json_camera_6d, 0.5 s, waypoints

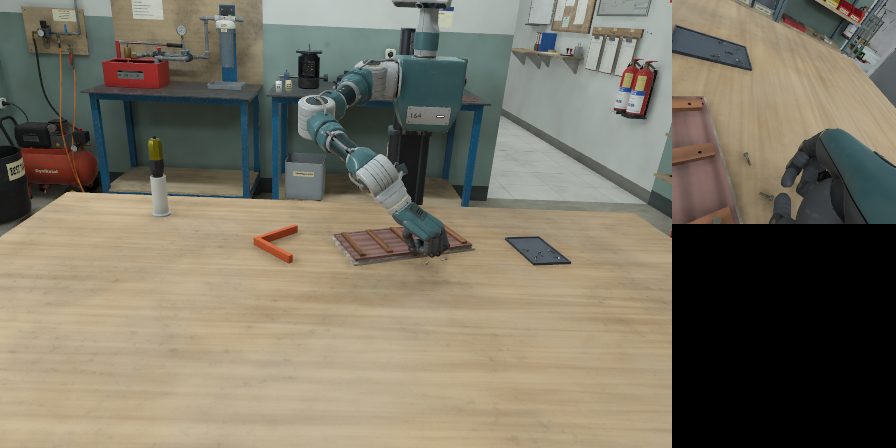R 206 74 1156, 9 87 49, 89 15 -43, 0, tips 18 36 106, 19 58 108, 6 43 74, -10 40 66, -21 39 60. Base. Camera 527, 4 -92 -38
{"arm": {"position": [0.206, 0.074, 1.156], "rotation": [0.447, -0.471, 0.760, 0.890, 0.151, -0.429], "gripper": 0.000, "thumb": [0.018, 0.036, 0.106], "index": [0.019, 0.058, 0.108], "middle": [0.006, 0.043, 0.074], "ring": [-0.010, 0.040, 0.066], "little": [-0.021, 0.039, 0.060]}, "base": [0.000, 0.000, 0.000]}

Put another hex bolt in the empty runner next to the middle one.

{"arm": {"position": [0.206, 0.085, 1.156], "rotation": [0.449, -0.464, 0.763, 0.889, 0.151, -0.431], "gripper": 0.000, "thumb": [0.018, 0.036, 0.106], "index": [0.018, 0.058, 0.108], "middle": [0.006, 0.043, 0.075], "ring": [-0.010, 0.040, 0.065], "little": [-0.021, 0.039, 0.059]}, "base": [0.000, 0.000, 0.000]}
